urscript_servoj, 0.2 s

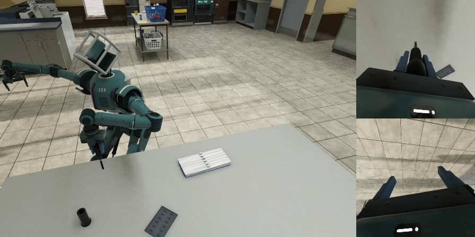R joints 106 84 -86 58 -120 103 -106, 327 -752 274, -10 -33 -94, 96 -29 0, 110. L joints 101 72 -83 113 -80 105 -99, 390 336 262, 0 0 -100, -62 78 0, 35. Torso joints 349. Base. Camera 770 1122 999, -66 -49 -57, -60 80 0
servoj([1.8491, 1.4613, -1.4969, 1.0136, -2.0879, 1.8022, -1.8458]) # right
rq_move(0) # right
servoj([1.7698, 1.2505, -1.4486, 1.9677, -1.3887, 1.8310, -1.7298]) # left
rq_move(175) # left
set_torso([0.349])
set_base([0.000, 0.000, 0.0000])

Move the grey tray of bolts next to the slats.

servoj([1.8499, 1.4634, -1.4965, 1.0180, -2.0887, 1.8036, -1.8446]) # right
servoj([1.7713, 1.2515, -1.4471, 1.9686, -1.3872, 1.8325, -1.7298]) # left
rq_move(255) # left
set_base([-0.011, 0.007, 0.1010])
